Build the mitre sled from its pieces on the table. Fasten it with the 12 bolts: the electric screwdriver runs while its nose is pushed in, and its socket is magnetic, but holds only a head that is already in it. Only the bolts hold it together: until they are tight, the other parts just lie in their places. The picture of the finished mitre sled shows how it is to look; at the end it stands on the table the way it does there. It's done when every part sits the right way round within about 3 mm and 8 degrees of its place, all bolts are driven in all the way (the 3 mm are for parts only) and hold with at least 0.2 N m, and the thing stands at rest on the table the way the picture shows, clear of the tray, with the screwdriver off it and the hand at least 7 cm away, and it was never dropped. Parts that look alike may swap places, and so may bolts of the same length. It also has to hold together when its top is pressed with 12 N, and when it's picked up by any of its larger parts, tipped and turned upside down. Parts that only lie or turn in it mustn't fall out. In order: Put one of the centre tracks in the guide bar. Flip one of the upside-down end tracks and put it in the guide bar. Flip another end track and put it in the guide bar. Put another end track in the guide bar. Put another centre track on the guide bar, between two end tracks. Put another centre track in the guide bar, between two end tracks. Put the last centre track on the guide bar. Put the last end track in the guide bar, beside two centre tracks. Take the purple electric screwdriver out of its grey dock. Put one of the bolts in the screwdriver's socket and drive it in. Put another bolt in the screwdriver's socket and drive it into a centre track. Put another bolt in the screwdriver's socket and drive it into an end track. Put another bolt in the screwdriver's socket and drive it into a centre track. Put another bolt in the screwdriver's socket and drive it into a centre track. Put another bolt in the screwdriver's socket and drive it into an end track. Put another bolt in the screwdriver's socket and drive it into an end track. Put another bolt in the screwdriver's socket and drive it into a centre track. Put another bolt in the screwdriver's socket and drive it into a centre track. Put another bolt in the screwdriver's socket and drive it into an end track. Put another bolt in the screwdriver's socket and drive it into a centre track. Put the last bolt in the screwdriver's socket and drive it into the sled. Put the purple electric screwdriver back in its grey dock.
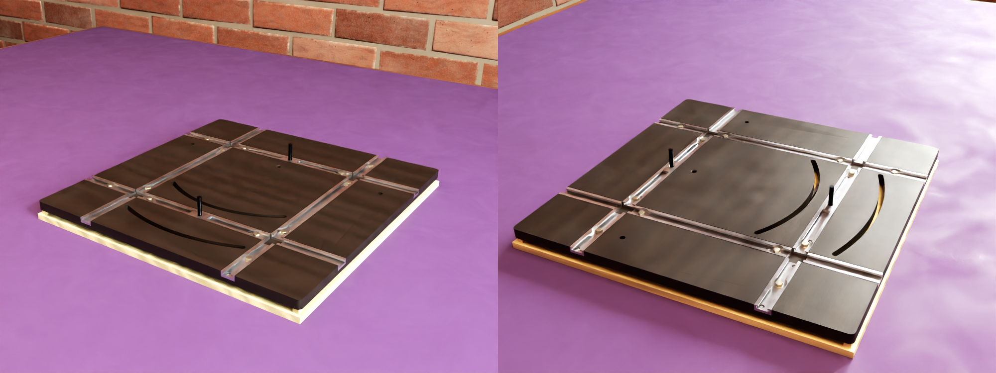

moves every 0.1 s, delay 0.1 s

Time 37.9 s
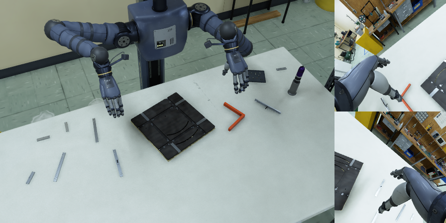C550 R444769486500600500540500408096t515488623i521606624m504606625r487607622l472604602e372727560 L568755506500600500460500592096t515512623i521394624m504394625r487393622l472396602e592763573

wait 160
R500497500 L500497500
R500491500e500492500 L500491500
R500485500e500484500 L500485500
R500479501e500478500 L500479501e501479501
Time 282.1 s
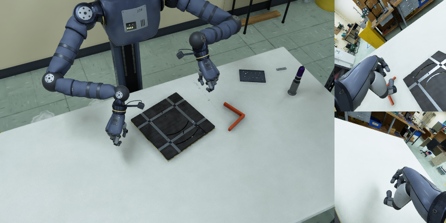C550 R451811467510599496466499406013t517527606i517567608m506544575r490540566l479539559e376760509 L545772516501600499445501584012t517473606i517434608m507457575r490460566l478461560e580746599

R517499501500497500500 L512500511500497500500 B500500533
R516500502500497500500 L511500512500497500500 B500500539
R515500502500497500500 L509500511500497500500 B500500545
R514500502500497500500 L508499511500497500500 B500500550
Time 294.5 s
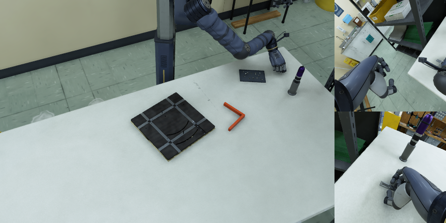C550 R669842618531595502523494403010t517529606i518564607m506544573r490540565l479539559e594779587 L663772674501600500400501502012t517473606i517434608m507457575r490460566l478461560e614746749

Rt501506498i501495498m500500497r500500497l501500497
Rt500505499i500496499m500500497r500500497l501500498
Ri500498500m500500497r500500497l500500498
Ri500498500m500500497r500500497l500500498
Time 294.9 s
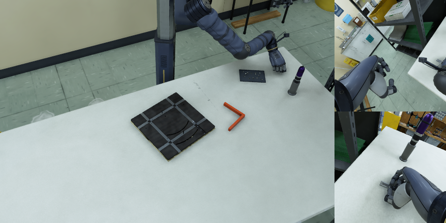C550 R669842618531595501523494403003t518534605i518560606m506544569r490540561l480539555e594779587 L663772674501600500400501502012t517473606i517434608m507457575r490460566l478461560e614746749

Rt500503499i500497499m500500497r500500497l500500498
Rt500505499i501495499m500500497l500501498
Rm500500497r500501498l500501498
Rm500500497r500501498
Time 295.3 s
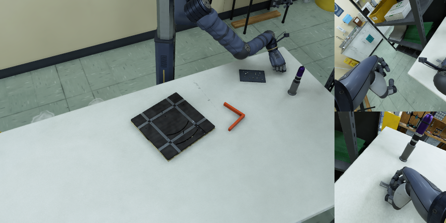C550 R669842618531595501522494403003t518534605i519559607m507544566r490540558l479540553e594779587 L663772674501600500400501502012t517473606i517434608m507457575r490460566l478461560e614746749

Rl500501499
Rm500501498r499501499l500501499
Rr499501499
Rl500501499
Rr500501499
Rr500502499
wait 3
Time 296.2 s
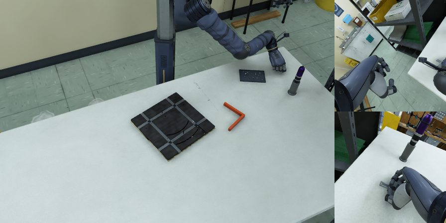C550 R669842618531595501522494403003t518534606i519559607m506545563r490543556l478542551e594779587 L663772674501600500400501502012t517473606i517434608m507457575r490460566l478461560e614746749

hold
R500500500
R500498499
R499489497499501500500t500506498i501494498
R497477494498501499500
R492468490496502498500i501494497
R486463484495503497500
